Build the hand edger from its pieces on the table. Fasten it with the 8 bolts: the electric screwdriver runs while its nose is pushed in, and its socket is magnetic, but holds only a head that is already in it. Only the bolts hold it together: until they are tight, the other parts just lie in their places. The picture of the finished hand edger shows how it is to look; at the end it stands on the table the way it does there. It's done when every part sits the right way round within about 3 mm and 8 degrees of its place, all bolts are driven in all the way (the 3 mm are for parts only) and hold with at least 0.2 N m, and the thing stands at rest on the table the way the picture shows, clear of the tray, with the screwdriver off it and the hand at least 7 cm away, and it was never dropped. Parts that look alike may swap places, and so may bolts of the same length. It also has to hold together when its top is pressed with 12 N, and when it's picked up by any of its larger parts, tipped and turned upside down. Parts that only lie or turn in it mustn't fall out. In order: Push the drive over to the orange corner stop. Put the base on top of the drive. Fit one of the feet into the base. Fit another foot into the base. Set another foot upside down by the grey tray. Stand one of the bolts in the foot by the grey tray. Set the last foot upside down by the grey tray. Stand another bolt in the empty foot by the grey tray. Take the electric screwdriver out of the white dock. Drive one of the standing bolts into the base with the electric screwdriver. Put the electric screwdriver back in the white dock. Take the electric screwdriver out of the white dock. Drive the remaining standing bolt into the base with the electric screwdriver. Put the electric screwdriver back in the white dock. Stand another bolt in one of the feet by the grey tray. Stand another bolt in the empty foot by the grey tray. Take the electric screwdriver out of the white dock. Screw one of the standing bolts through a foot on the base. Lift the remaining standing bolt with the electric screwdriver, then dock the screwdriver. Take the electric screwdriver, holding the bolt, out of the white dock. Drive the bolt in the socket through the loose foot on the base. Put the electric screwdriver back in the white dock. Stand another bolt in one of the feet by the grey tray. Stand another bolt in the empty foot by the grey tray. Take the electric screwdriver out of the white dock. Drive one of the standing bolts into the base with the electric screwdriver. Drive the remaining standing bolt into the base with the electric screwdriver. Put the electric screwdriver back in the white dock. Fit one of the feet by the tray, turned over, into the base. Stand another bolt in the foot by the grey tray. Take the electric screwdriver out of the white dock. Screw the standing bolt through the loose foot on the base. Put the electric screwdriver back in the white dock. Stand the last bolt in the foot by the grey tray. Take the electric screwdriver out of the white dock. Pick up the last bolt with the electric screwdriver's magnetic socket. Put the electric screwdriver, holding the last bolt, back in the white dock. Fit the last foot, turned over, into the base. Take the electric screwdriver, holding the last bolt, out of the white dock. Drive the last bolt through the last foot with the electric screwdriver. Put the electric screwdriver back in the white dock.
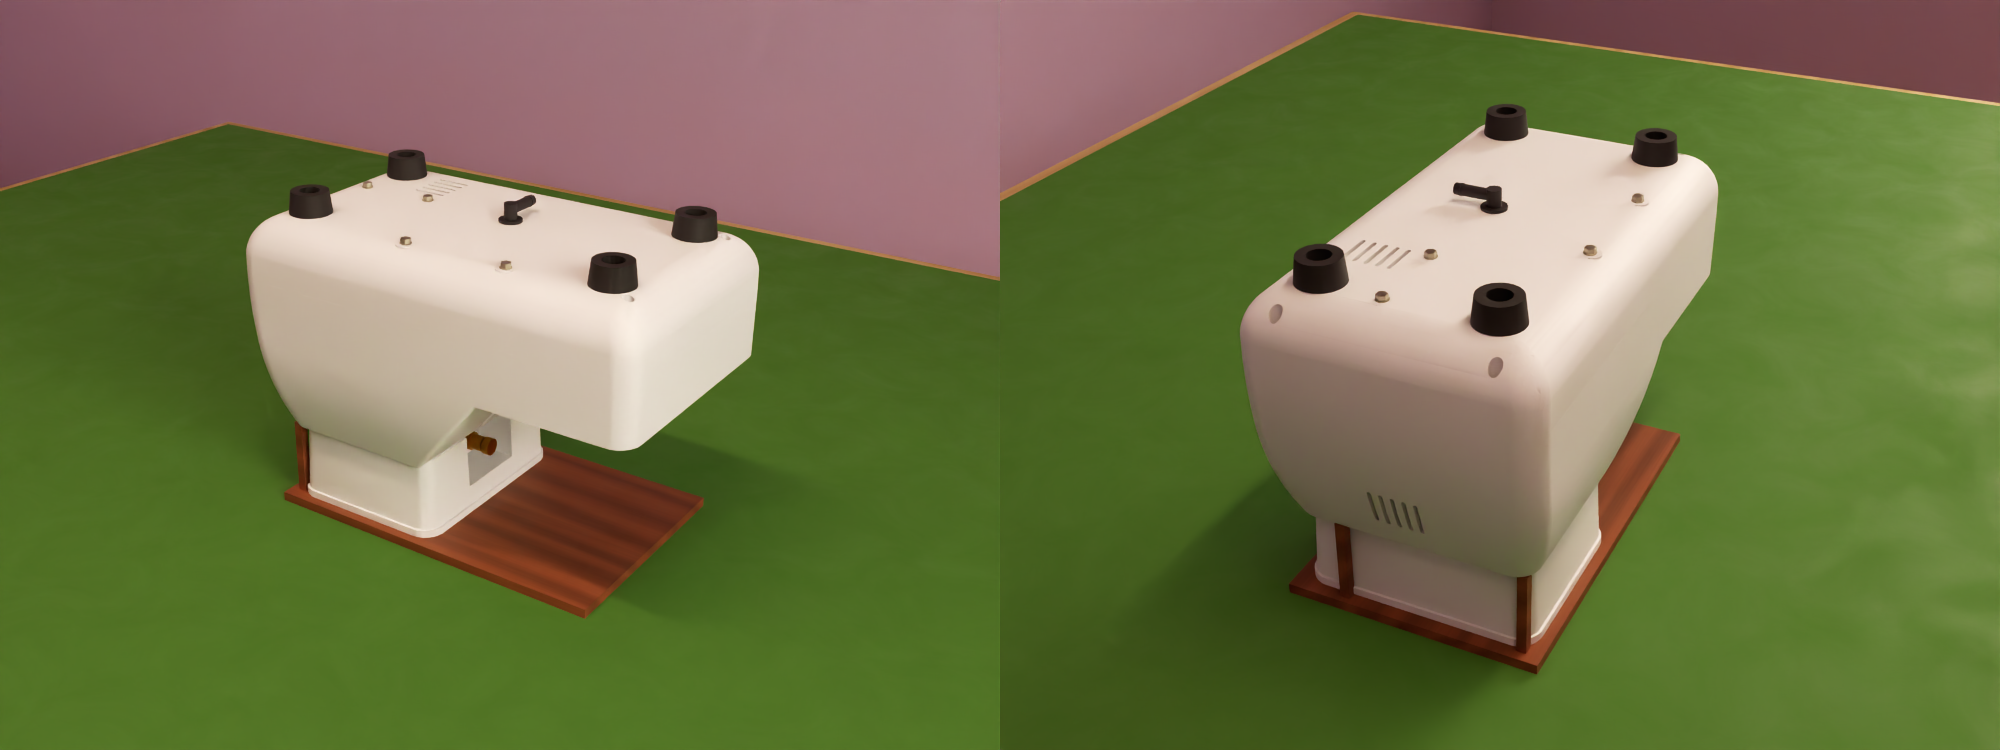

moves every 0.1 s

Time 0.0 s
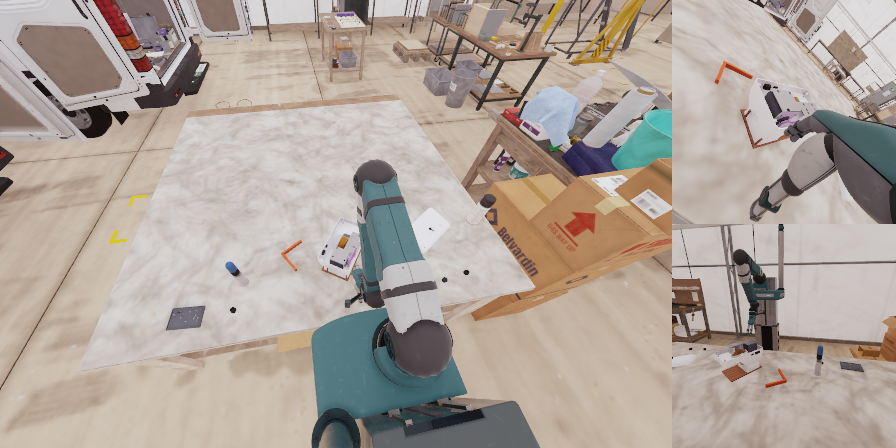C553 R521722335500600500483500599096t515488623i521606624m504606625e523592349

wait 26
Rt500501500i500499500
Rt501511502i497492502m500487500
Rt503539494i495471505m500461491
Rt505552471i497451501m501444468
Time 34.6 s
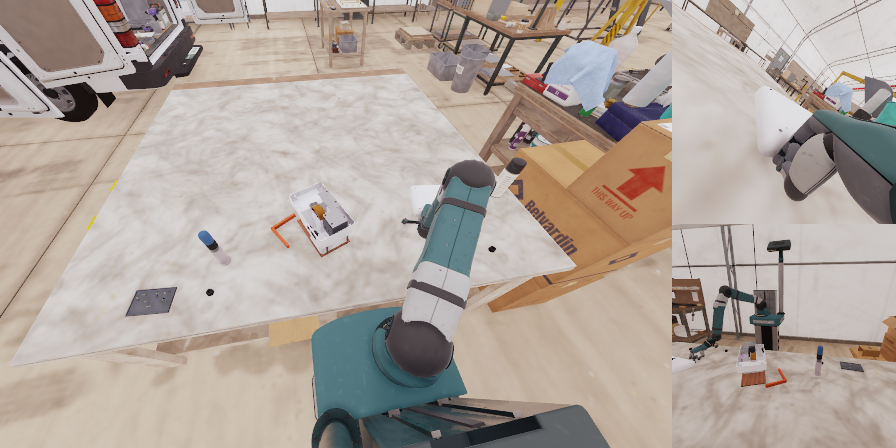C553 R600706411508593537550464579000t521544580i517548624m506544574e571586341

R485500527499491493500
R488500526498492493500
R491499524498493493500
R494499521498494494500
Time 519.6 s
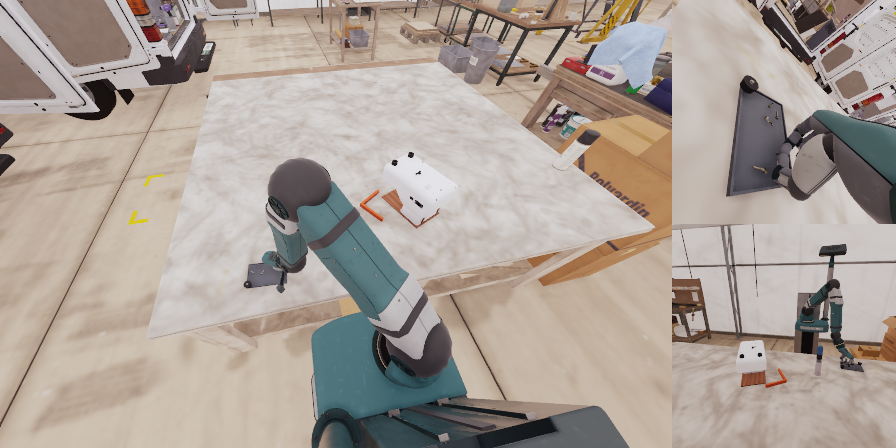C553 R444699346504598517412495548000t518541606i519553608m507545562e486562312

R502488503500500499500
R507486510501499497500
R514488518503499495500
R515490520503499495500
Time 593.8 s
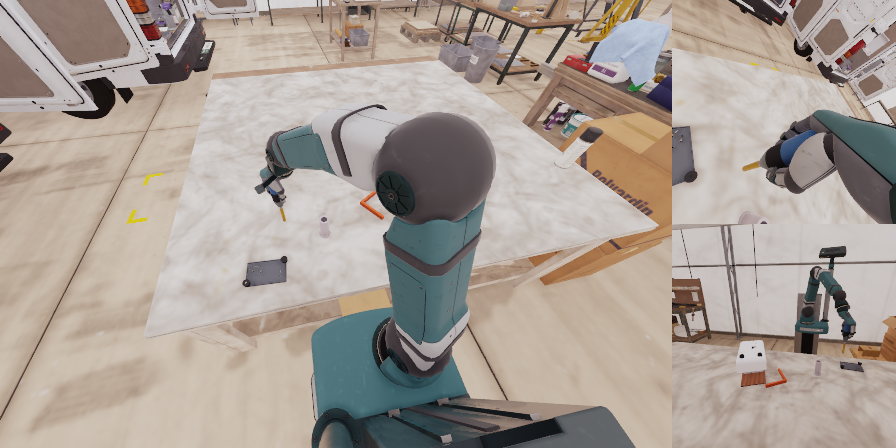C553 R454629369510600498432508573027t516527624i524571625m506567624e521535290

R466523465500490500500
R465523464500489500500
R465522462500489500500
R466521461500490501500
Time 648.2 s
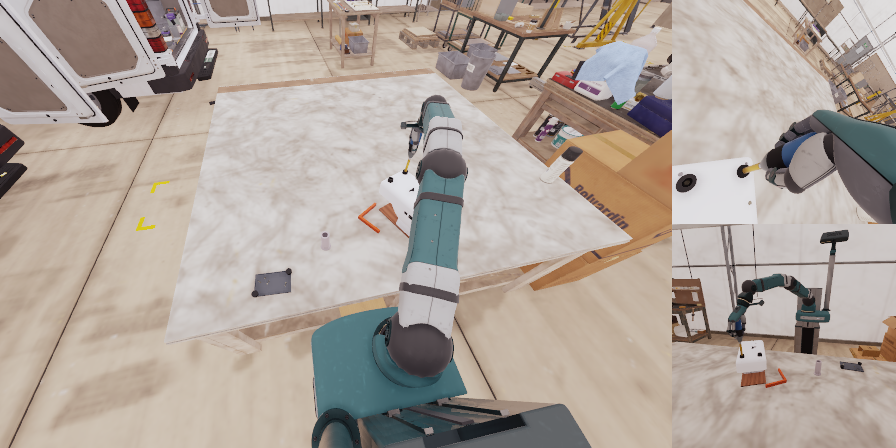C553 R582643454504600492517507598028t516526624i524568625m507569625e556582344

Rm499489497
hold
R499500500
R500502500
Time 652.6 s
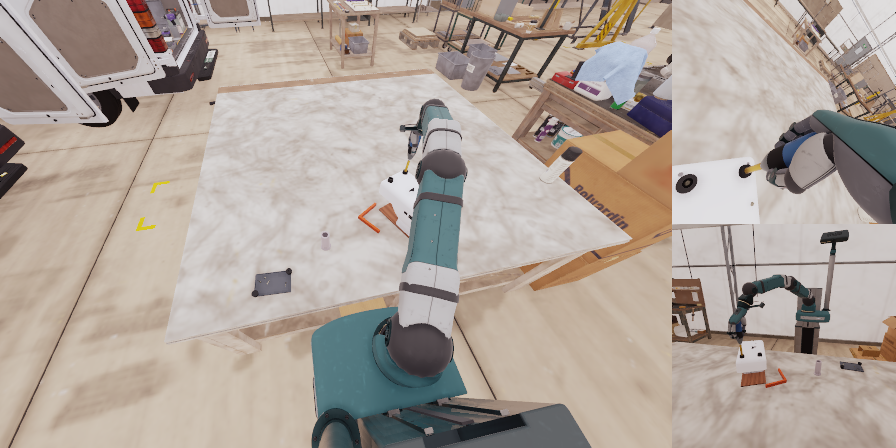C553 R582646455504600492517507598028t515526624i524568625m506568625e557582345

hold
hold
hold
hold
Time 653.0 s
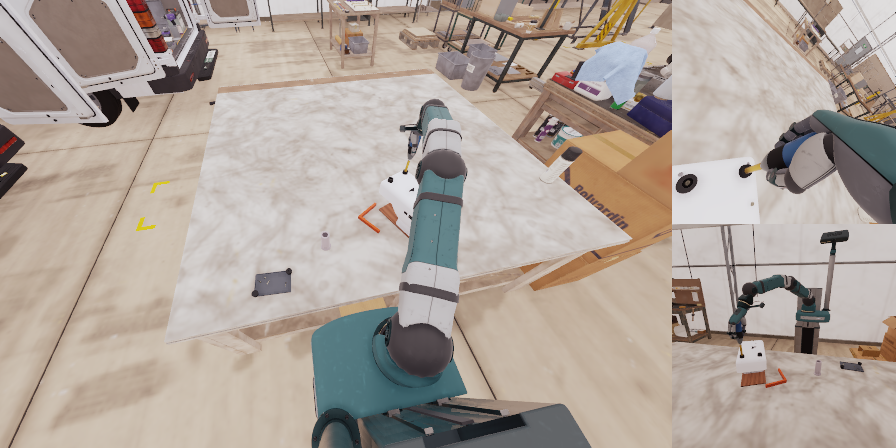C553 R582646455504600492517507598028t515526624i524568625m506568625e557582345

hold
hold
Rt510529490m500487496
Rt516529490i497488496
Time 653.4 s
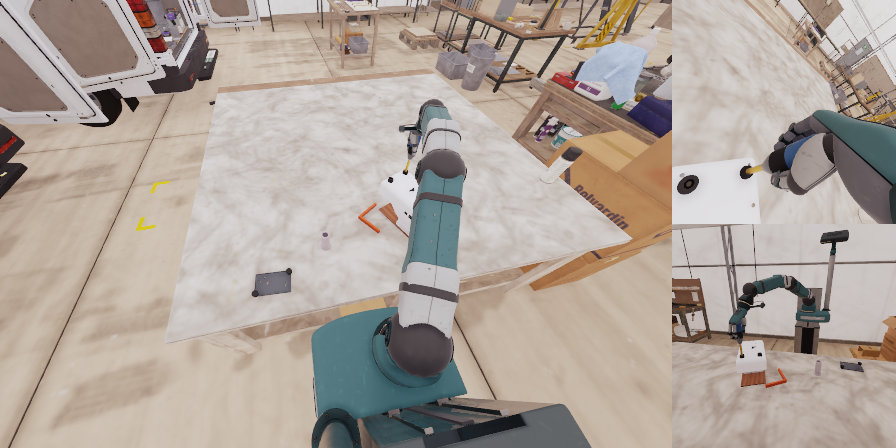C553 R581646455505600492516507598027t507526623i525566625m507569625e556582345

Rt515530490m499487496
Rt509530489i497486495m499489496
hold
Rt504529490
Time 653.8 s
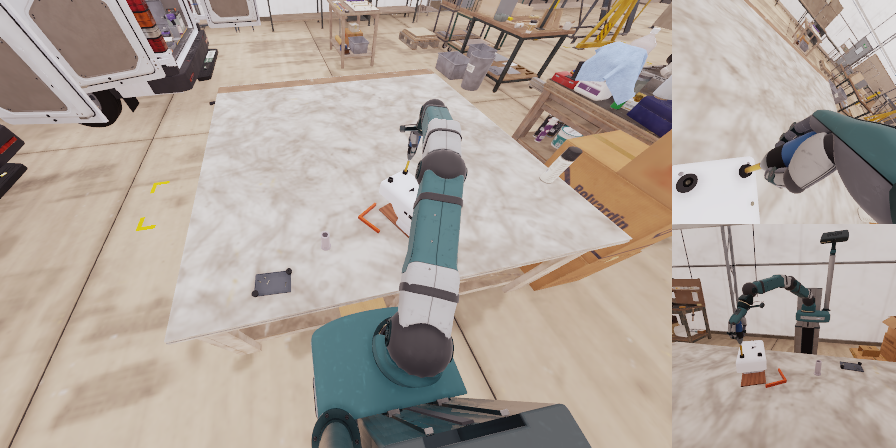C553 R582646455505600492516507598028t518526624i524569625m506568625e557582345

Rt503529490i498484495m500490497
hold
hold
hold
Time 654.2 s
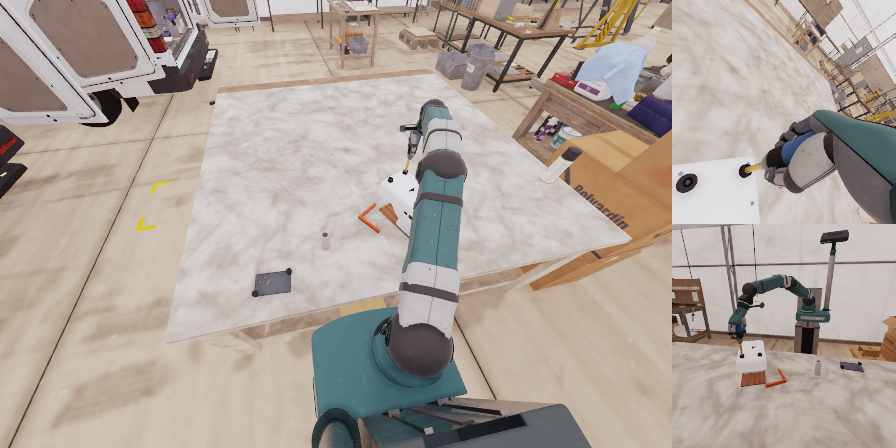C553 R582646455504600492516507598028t517526624i524568625m506568625e557582345

Rt502529490
hold
hold
hold
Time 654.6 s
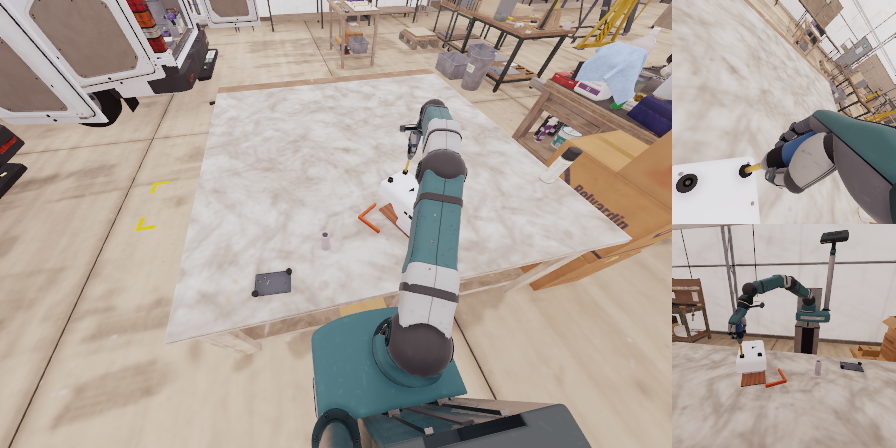C553 R582646455504600492517507598028t517526624i524568625m506568625e557582345

hold
hold
Rt502529490
hold
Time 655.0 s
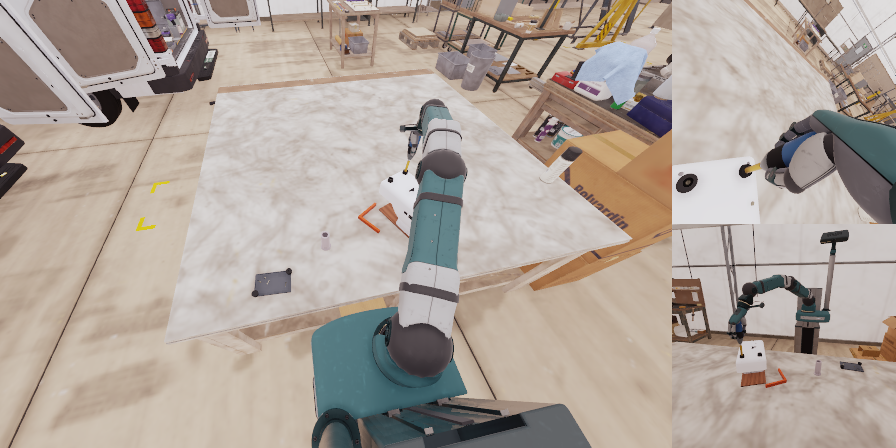C553 R582646455504600492517507598028t516526624i524568625m506568625e557582345

hold
hold
R500506500
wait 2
Rt502528490
hold
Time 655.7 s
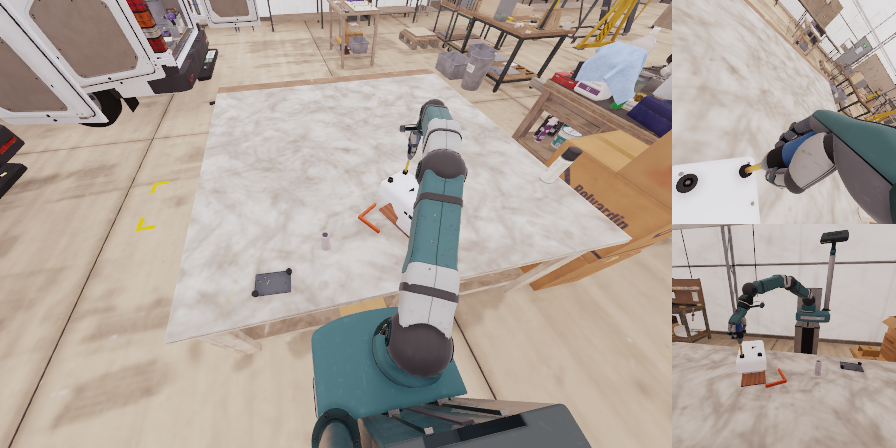C553 R582646455504600492517507598028t516526624i524568625m506568625e557582345

hold
hold
hold
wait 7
Rt502529490
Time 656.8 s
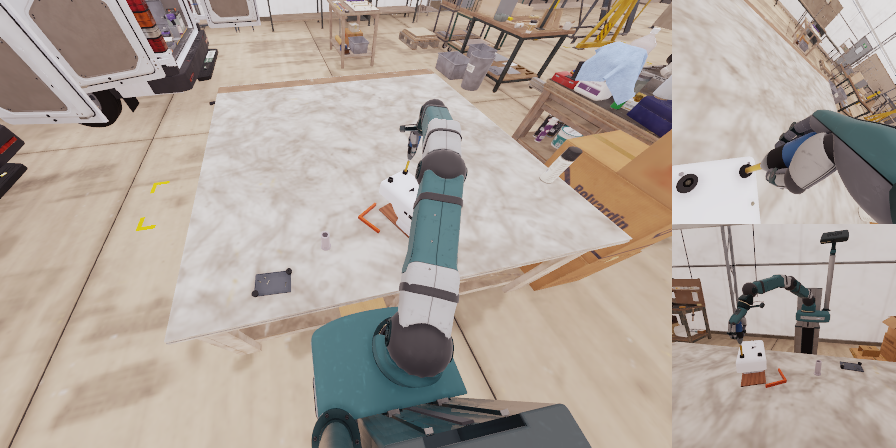C553 R582646455504600492517507598028t515525624i524568625m506568625e557582345

hold
hold
hold
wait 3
R500499500
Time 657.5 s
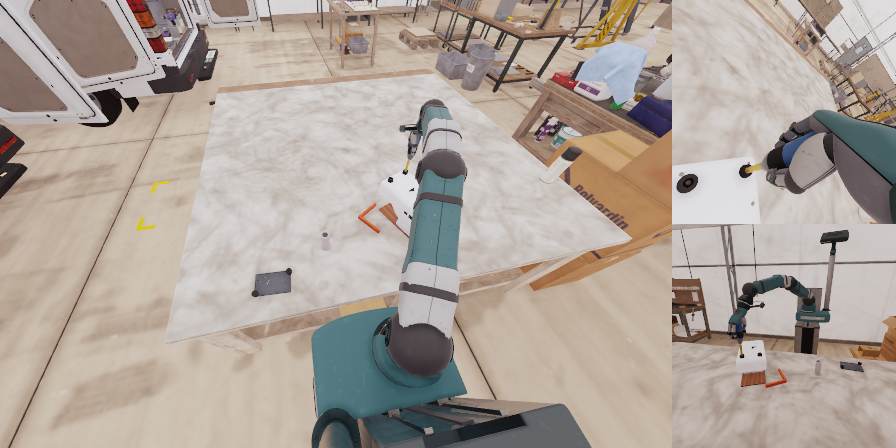C553 R582646455504600492517507598028t515526624i524568625m506568625e557582345

R500492500
R500488500m500489496
R500483500
R498479499
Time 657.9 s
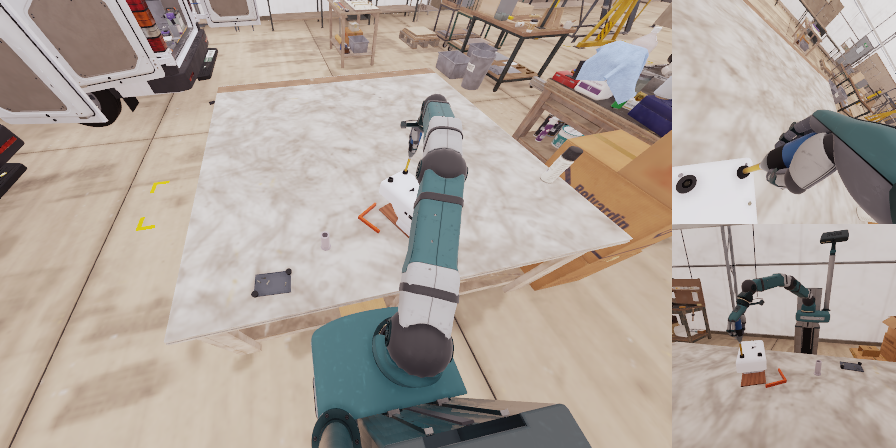C553 R582641454504600492517508598028t514526624i524568625m506568625e556581344

R495482498500499500500
R488484495500498500500
R479484491500497500500
R469484485500496500500
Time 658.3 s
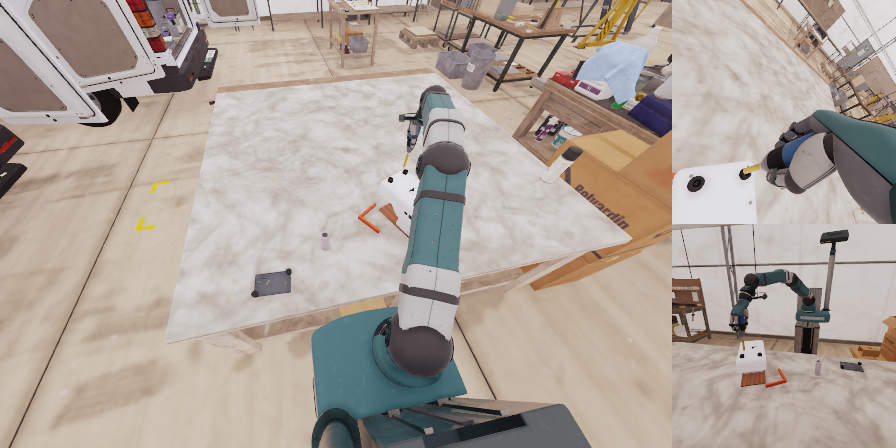C553 R576635452505600492514507599028t514526624i524568625m506568625e554575341

R460485482500495500500
R455487481500494500500
R453488481500493500500
R454491480500493500500
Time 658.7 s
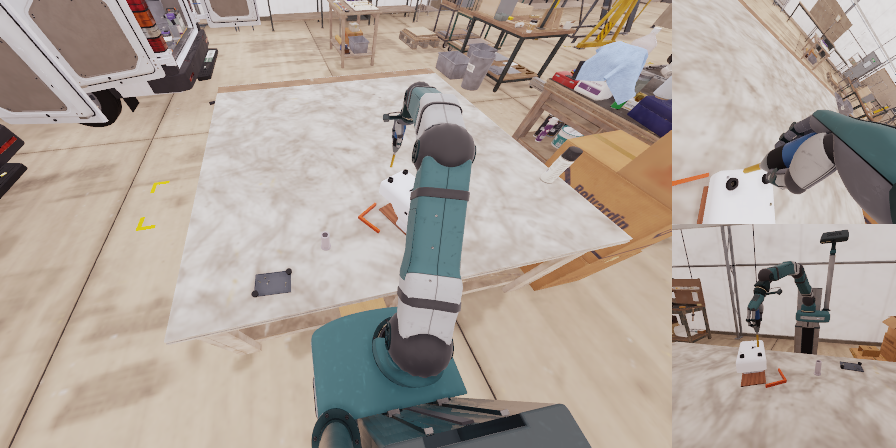C553 R558629445506600493505507600028t514526624i524568625m506568625e546560333

R455495479499493500500
R456501477499493500500
R458506475500493500500
R460512473500493500500
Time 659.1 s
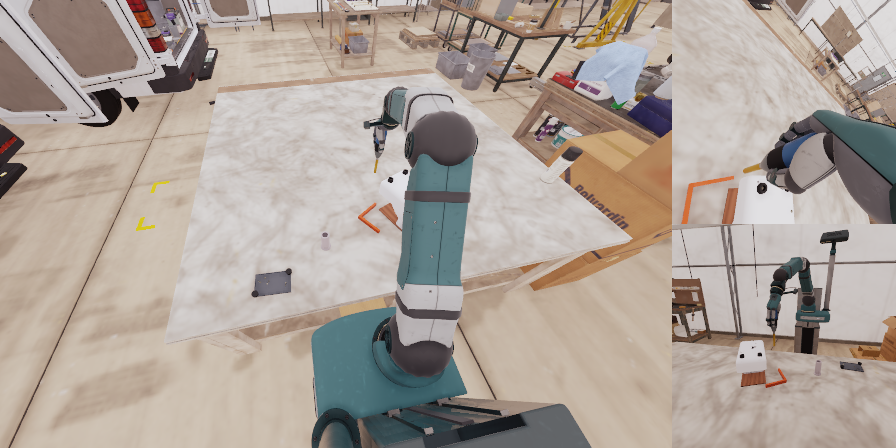C553 R540630435507600494494507600028t514526624i524568625m506568625e539551324

R462517473499494500500
R463519474499494500500
R464519474500493500500t504528490
R464519472500493500500m500488495
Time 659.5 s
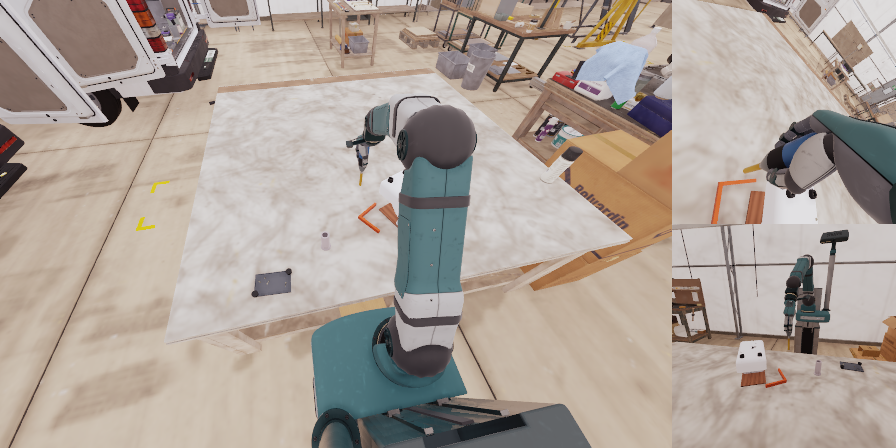C553 R526637425507600494486507599028t514526624i524568625m506568625e534547318

R464518471500493500500
R465519469499493500500i497485496
R466521467499493500500
R468523466500493500500
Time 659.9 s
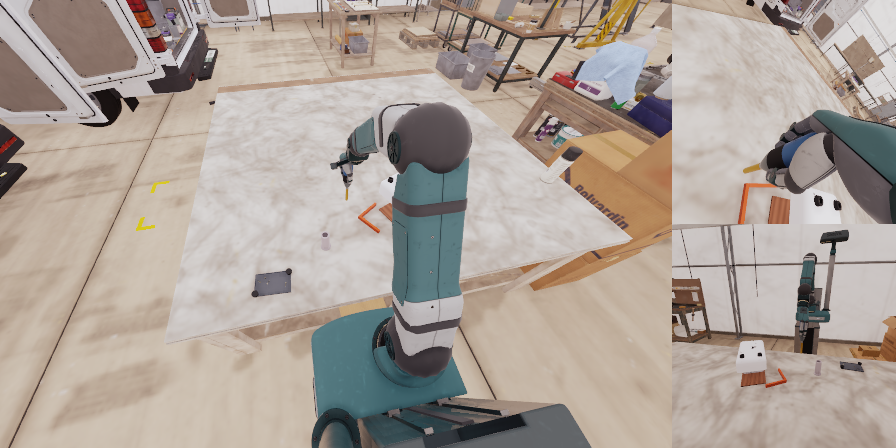C553 R510647410508600495474507596028t515526624i523568625m506568625e529544313

R469523466500493500500
R471524466500493500500
R473524465500493500500
R474522464500493500500t502529490
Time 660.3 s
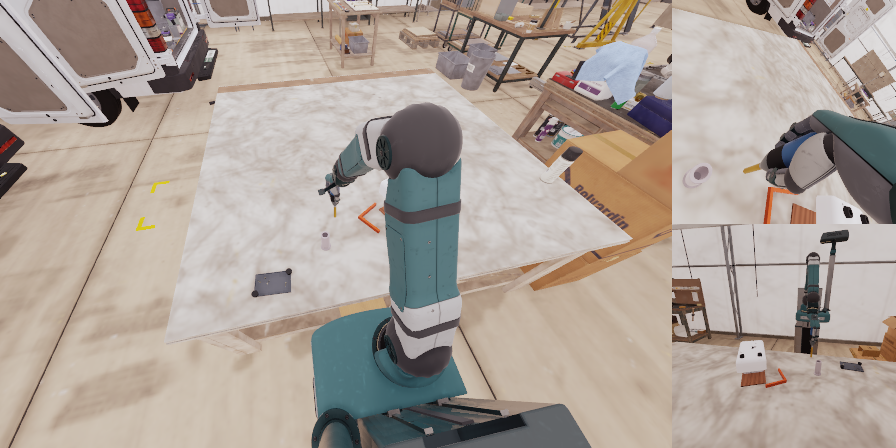C553 R499657398509600496465507593028t515526624i523568625m506568625e525543311

R474520466499493500500
R478516474499494500500
R484511482500496500500
R491505490
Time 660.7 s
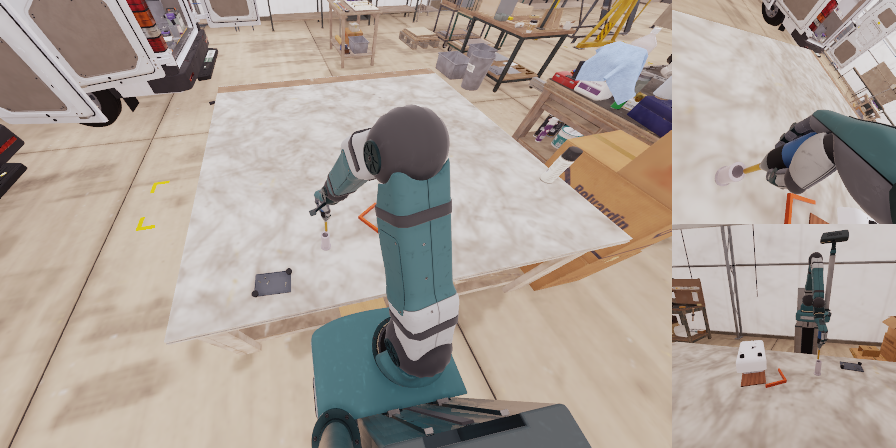C553 R489666384509600497455507589028t515526624i523568625m506568625e521543310

hold
R499498499499500500500
R499498500
hold
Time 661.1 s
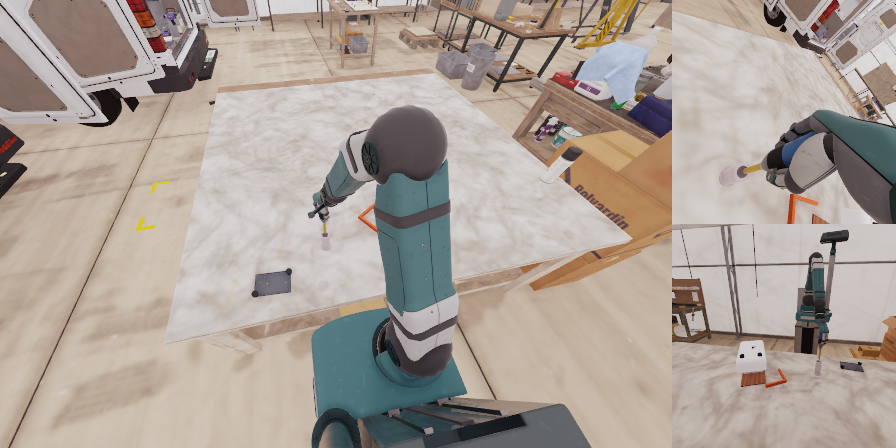C553 R488666383509600496455507589028t515526624i523568625m506568625e521543310

hold
hold
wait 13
R500504500
R500511500500501501500t502528490
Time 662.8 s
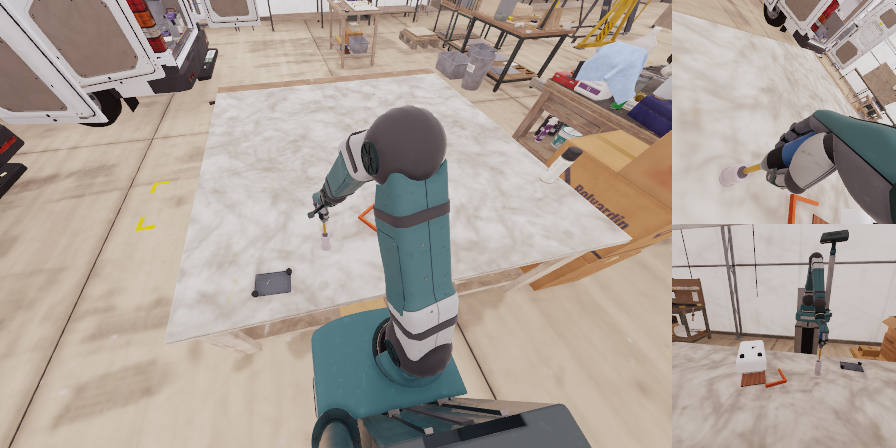C553 R488667384509600496455507589028t515526624i523568625m506568625e520543310

R500519500
R500525500
R500528501
R501529501500500500500
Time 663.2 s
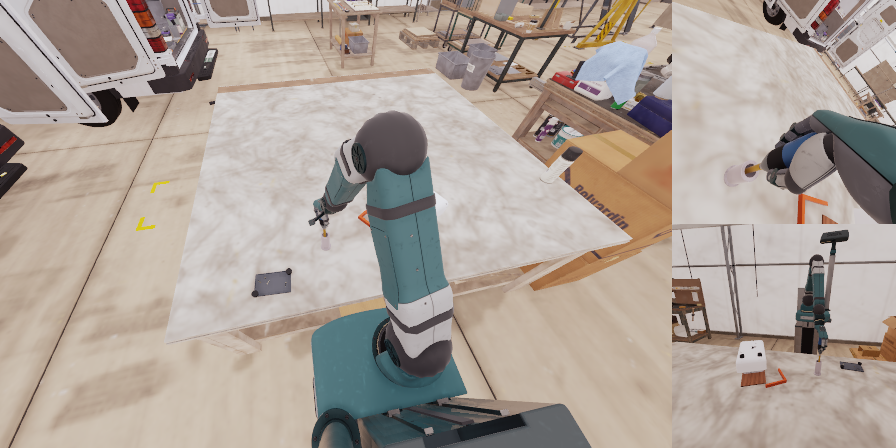C553 R488677384508600496456507589028t514526624i523568625m506568625e518549317

R501526500
R501521499t503528490
R501515499
R501510499
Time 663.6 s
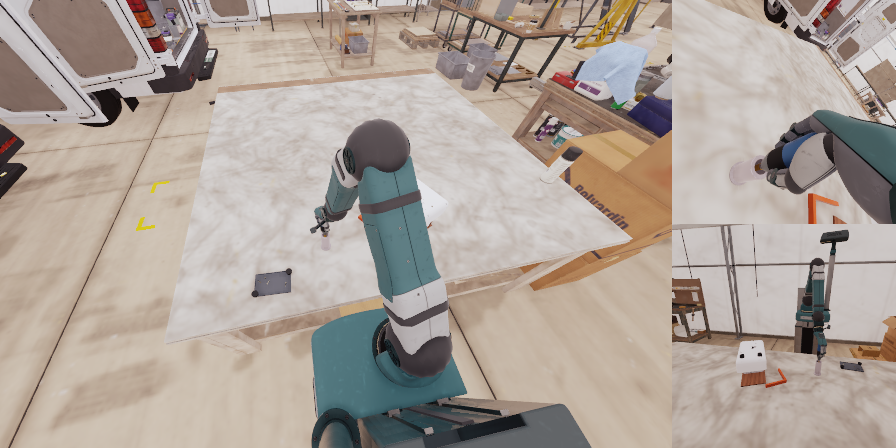C553 R488687384508600496456507589028t514526624i523568625m506568625e515555323

R501508499
R501507500
R500507500
R500507499
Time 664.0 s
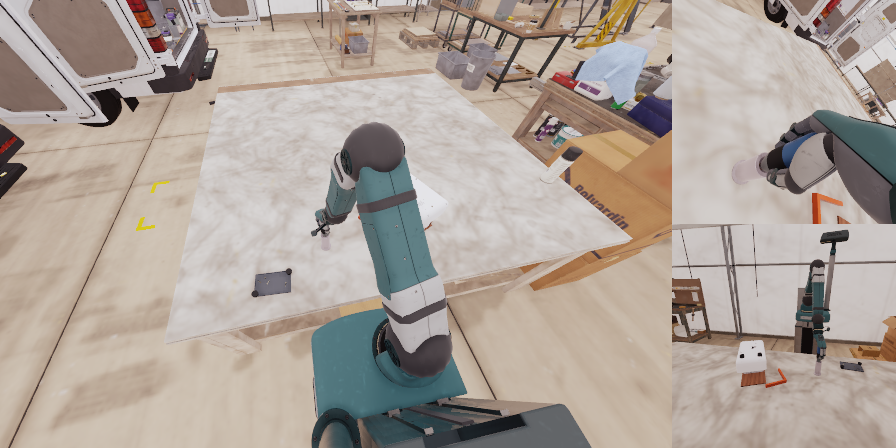C553 R489690384508600496456507589028t514526624i523568625m506568625e514557326

R500505499
hold
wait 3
R501500500t502520494i499489497m500491497
Rt501506499i500497499m500497499
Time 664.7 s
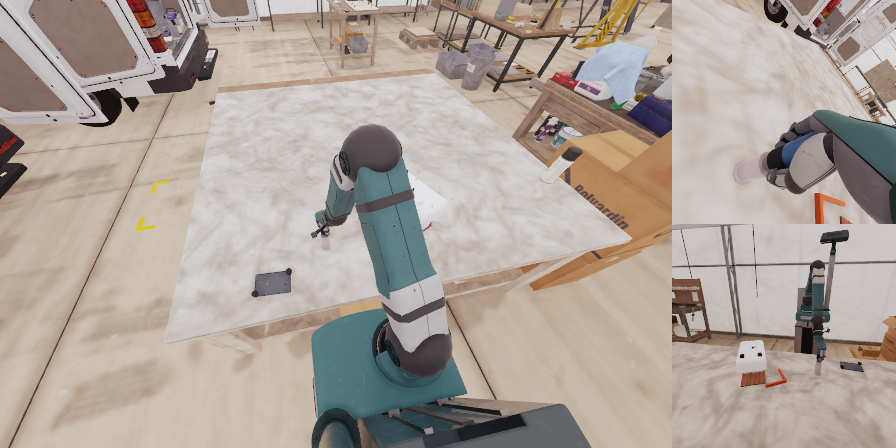C553 R488692384508600496456507589028t514525624i524568625m506569625e514558327

Rt500499500i500501500m500501500
Rt500497500i499503500m500503500
Rt500494500i499505500m500505500
Rt500494500i500506500m500506500
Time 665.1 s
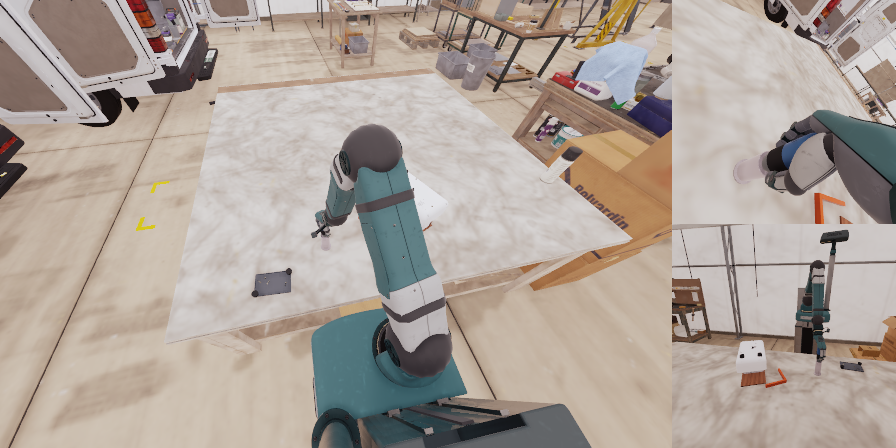C553 R489692383508600496456507589037t514521624i523573625m506573625e514558327

Rt501496500m501503500
Rt501499500i501501500
Rt501493500i500506500m500506500
Rt500486500i500513500m500514500
hold
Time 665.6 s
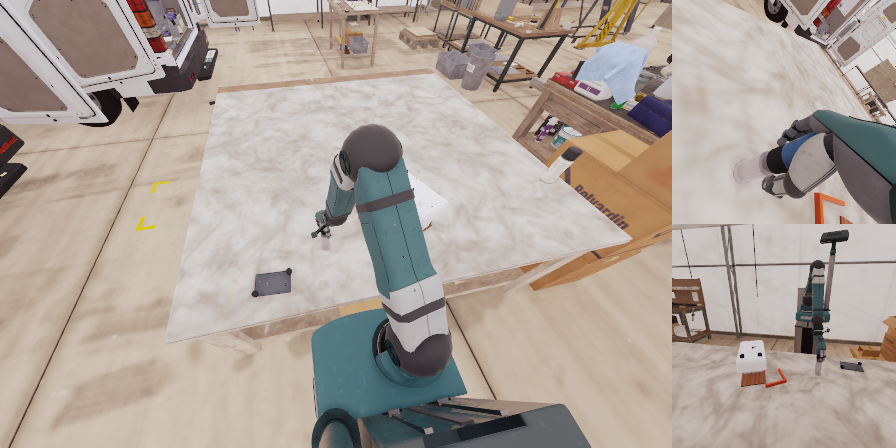C553 R489692383508600496456507589049t515515624i524579625m506578625e514558327

hold
hold
Ri500501500
R500497500
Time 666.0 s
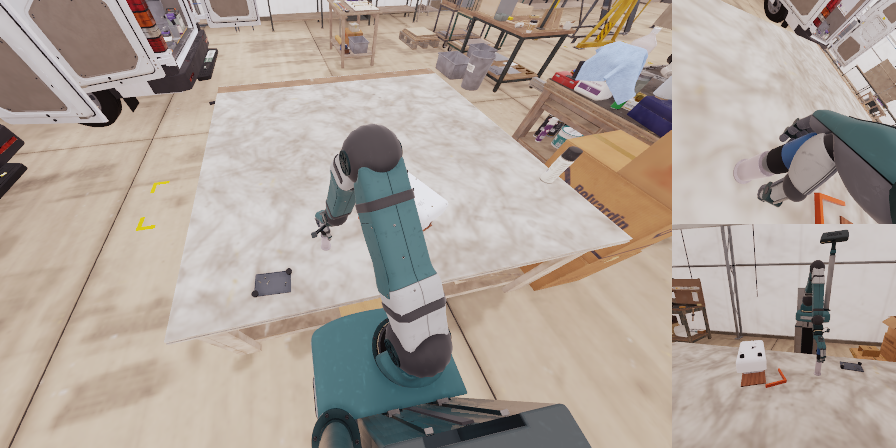C553 R489692383508600496456507589070t515504624i524589625m506589625e514558327

R500489500
R500480500
R501469501
R502461501
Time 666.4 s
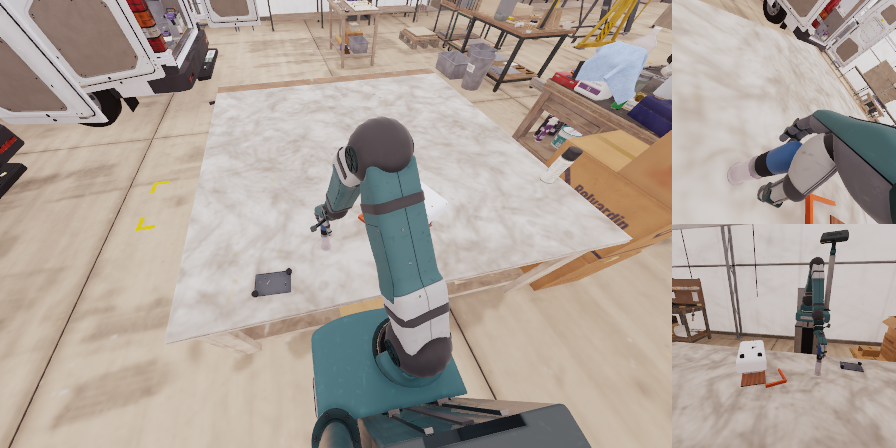C553 R489682384508600496456507589070t515504624i524589625m506589625e516553322

R501457499
R499459499
R498468500
R499479500
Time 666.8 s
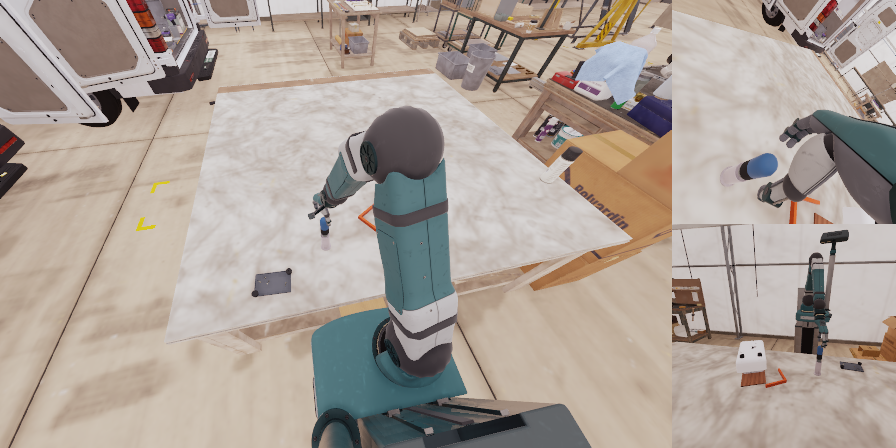C553 R488666384508600496456507589070t515504624i524589625m506589625e520544311

R500490501
hold
hold
hold
hold
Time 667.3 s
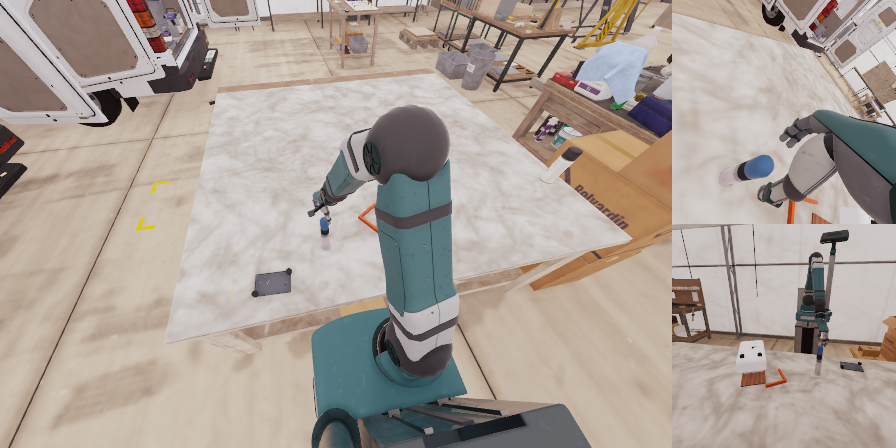C553 R488665384508600496456507589070t515504624i524589625m506589625e521543309

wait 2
Ri500501500m500499500
Rt500496501i498505501m499489498
Rt500490500i495510500m498466482
Rt501486499i494511499m499460463
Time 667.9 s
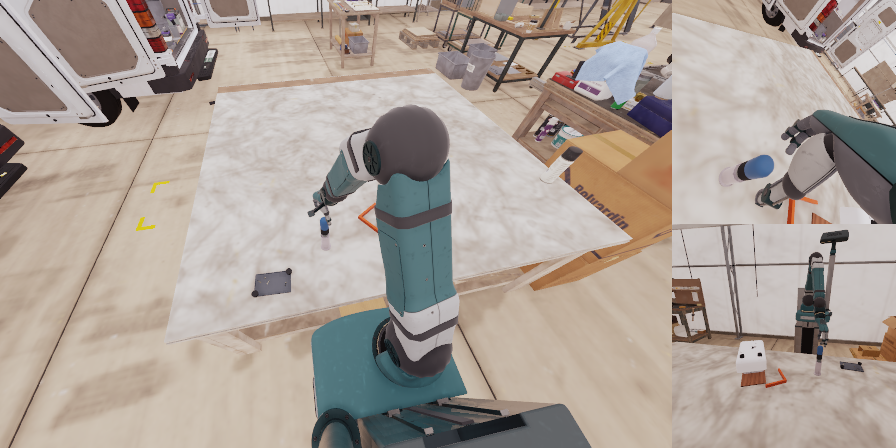C553 R488665384508600496456507589068t515497625i520597626m504564615e521543309

Rt501488498i494510498m501469459
Ri496507498m501487472
hold
Rt500499500m501499494
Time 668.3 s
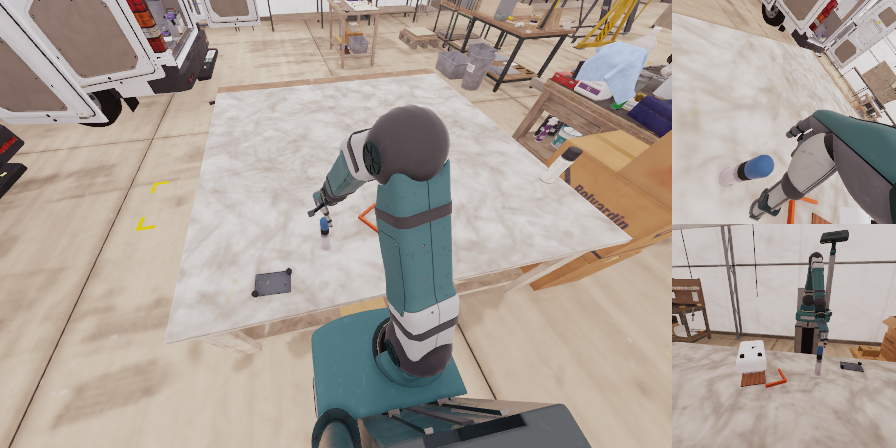C553 R488665384508600496456507589071t516488623i516605624m506543579e521543309

Rm501500495
Rm500501496
hold
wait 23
R497501498t500509501i500484501
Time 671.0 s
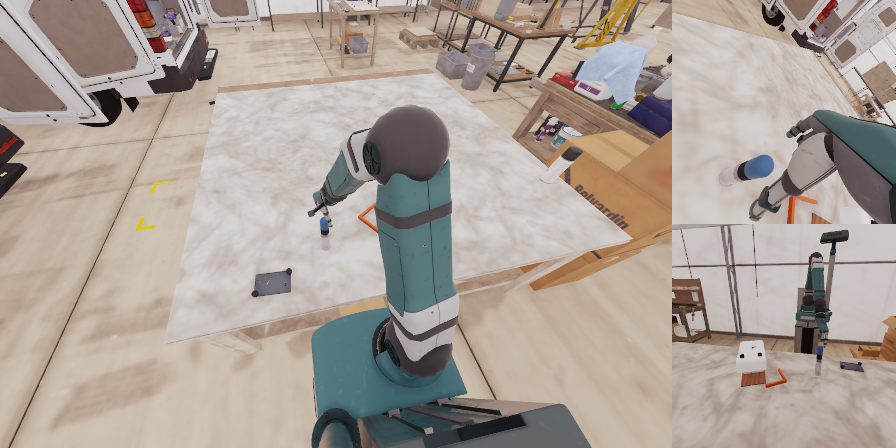C553 R488665384508600496456507589072t515488623i515606624m506544574e521543309

R489505493500498501500t500511501i500482497
R479509488500496501500t500513500i500485494
R469510483500495502500t500510497i501486484
R461511480500494503500t500511490i501488486
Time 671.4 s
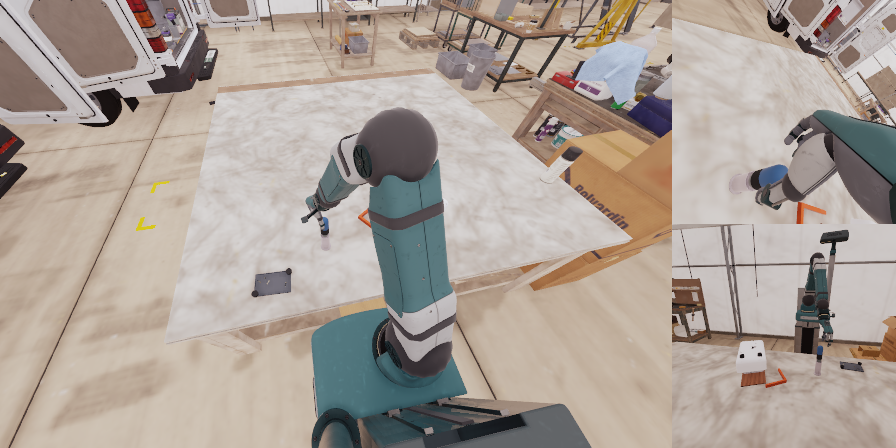C553 R482667380507600496452507588049t515501624i515586620m506544574e517544309

R458513478500494503500t500513484i501490491
R457515477500493503500t501511486i501491498
R457515475500493503500t501511491i501488500
R459515472500494504500t501510497i501488500
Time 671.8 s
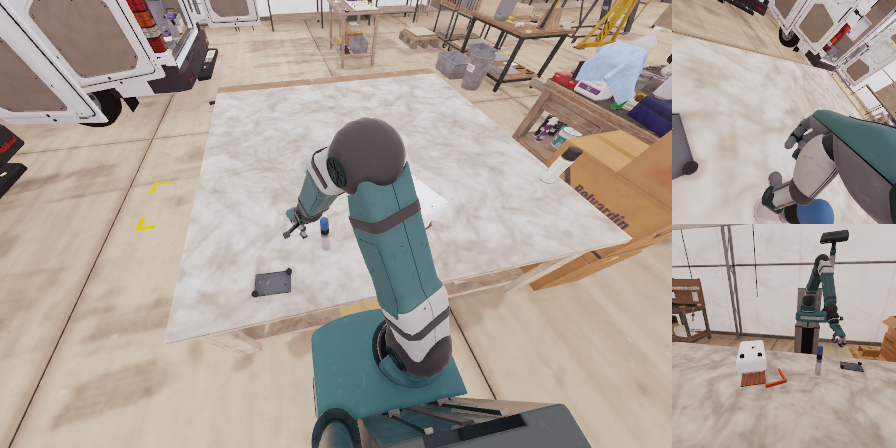C553 R462674370503600497442504582024t517518608i517569608m506544574e508547310

R460515469499494504500t501512499i501489500
R462515466499493504500i501494500
R463515465499493504500t501506500i501496500
R464514464499493503500t500507499
